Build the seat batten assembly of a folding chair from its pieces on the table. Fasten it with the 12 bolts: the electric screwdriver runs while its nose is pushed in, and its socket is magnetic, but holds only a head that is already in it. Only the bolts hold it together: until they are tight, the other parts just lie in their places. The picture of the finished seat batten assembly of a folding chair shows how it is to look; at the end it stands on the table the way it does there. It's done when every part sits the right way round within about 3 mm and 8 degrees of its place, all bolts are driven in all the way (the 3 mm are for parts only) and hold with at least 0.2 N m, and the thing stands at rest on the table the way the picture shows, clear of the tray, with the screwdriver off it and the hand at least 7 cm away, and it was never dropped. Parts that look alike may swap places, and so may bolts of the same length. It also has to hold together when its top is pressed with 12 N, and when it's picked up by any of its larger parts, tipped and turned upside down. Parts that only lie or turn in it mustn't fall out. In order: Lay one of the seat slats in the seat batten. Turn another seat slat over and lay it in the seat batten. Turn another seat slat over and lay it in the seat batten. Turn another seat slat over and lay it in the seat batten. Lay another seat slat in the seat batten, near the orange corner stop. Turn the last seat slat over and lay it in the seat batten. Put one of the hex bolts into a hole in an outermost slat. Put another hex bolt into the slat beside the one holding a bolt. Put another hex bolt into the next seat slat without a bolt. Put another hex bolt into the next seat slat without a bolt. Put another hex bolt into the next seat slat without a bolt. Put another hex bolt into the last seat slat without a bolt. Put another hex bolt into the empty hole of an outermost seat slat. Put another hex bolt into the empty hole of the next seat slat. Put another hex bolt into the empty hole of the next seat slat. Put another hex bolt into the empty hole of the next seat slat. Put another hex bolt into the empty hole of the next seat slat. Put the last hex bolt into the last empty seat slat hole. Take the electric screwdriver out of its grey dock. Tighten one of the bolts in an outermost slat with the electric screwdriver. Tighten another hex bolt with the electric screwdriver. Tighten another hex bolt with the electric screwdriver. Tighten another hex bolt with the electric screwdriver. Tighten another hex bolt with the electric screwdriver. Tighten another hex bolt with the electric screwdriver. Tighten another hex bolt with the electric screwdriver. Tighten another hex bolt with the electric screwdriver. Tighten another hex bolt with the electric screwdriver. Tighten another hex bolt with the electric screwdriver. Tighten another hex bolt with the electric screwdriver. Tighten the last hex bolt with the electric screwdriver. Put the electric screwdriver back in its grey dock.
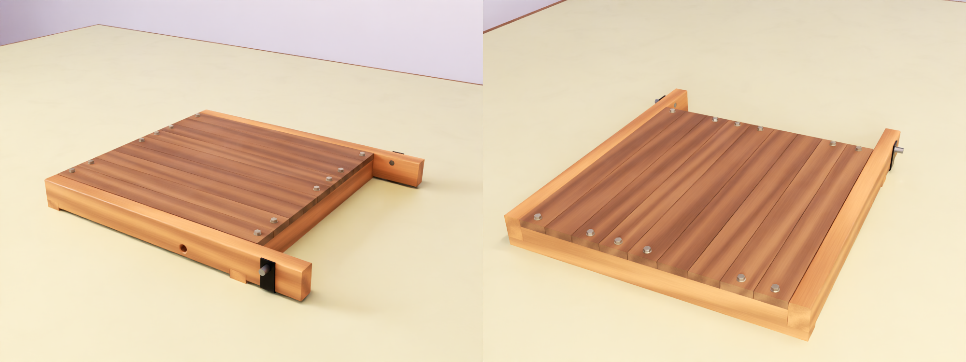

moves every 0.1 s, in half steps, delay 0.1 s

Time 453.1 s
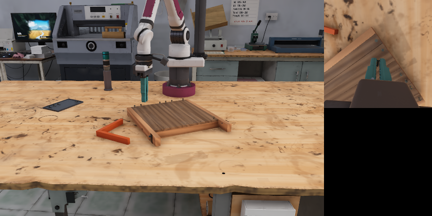C519 R489583505499600500532500595006

R519534496
R506520499
hold
R499502498499500498506
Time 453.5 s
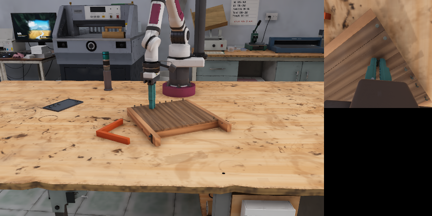C519 R494589504500600501531499595006

hold
hold
hold
R500502500
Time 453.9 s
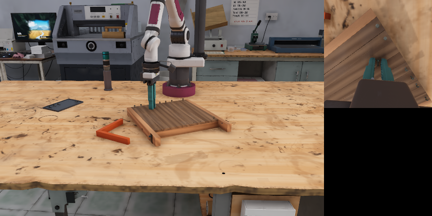C519 R494589504501600501531499595012

hold
hold
hold
hold
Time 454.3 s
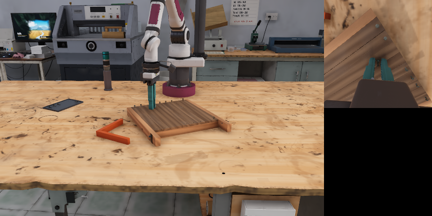C519 R494589504501600500531499595012

hold
hold
hold
hold
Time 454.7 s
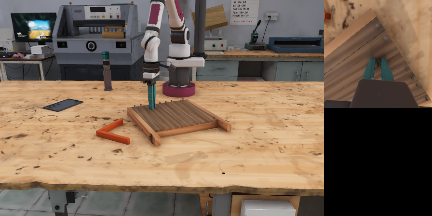C519 R494589504501600500531499595012

hold
hold
hold
hold
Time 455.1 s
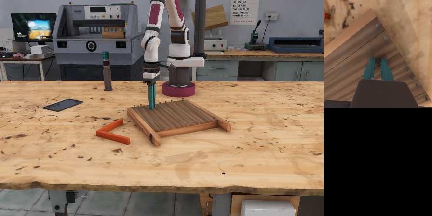C519 R494589504501600500531499595012

hold
hold
hold
hold
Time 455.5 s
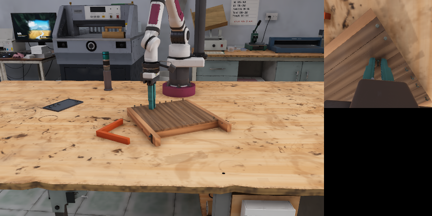C519 R494589504501600500531499595012

hold
hold
hold
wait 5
R500500500
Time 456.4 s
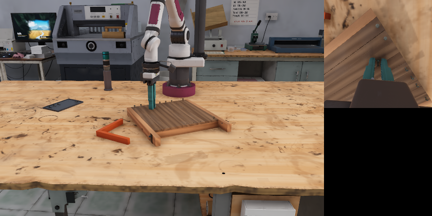C519 R494589504501600500531499595012

R500494500499500498500
R500486500498500492500
R498484501494500483500
R498490501492500475500
R497494499491500470500
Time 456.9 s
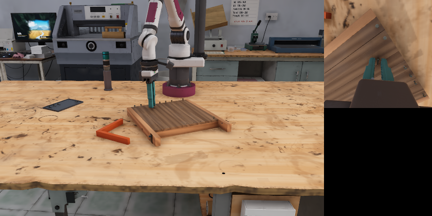C519 R494587504507600498531499595012

R497496499489500467500
R498496501488500465500
R498498501489500467500
R498496501489500467500
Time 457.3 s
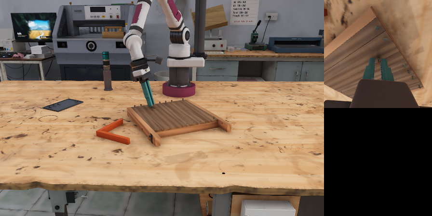C519 R494586504530595491531499595012

R498496501489500467500
R497496499488500465500
R497498499488500465500
R498498501489500467500
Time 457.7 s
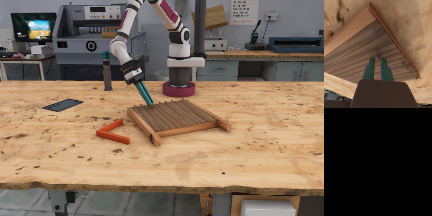C519 R493585504552584484531499595012

R498496501489500467500
R498496501489500469500
R498498501490502471500
R498498501493502476500
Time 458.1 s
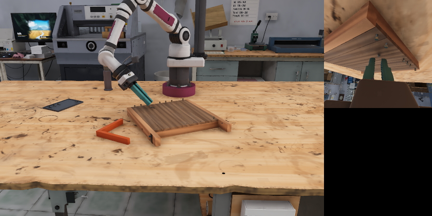C519 R493584504570567478530499595012

R500498500495500484500
R500500500498500492500
R500500500
hold
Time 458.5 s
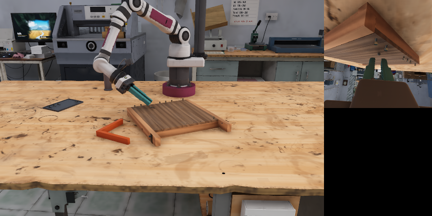C519 R493584504578557475531499595012

hold
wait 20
R502504499500498500500
R506508499500492500500
R509512499500490500500
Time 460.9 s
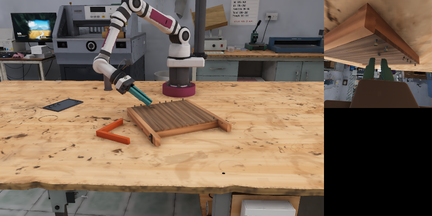C519 R493585504579557476530499595012

R509514499500490500500
R506512499500492500500
R503510498
hold
